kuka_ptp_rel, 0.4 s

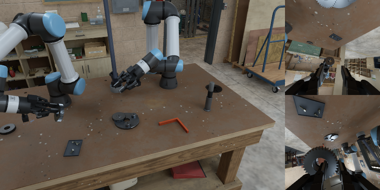R joints -35 13 97 54 55 37, 508 -399 255, -23 85 -46, -96 -14 23, 27. L joints 21 7 127 180 44 -23, 447 -52 275, 23 -85 -48, 93 34 -16, 44. Camera 1419 -227 825, -81 25 -52, 30 95 -1

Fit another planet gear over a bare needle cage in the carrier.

R: PTP_REL {A1 6.47, A2 2.05, A3 -0.44, A4 -14.01, A5 -10.35, A6 -8.07}
R: GRIP(0.0)
L: PTP_REL {A1 3.51, A2 12.14, A3 -7.32, A4 24.47, A5 -2.19, A6 24.78}
